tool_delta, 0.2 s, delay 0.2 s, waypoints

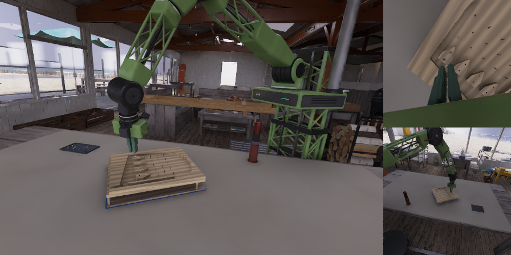R -209 299 682, 1 97 24, 96 5 -27, 6. Base. Camera 379, 1 26 96, 100 -5 0

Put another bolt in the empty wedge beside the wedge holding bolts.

R491527504501515494495 B499500500
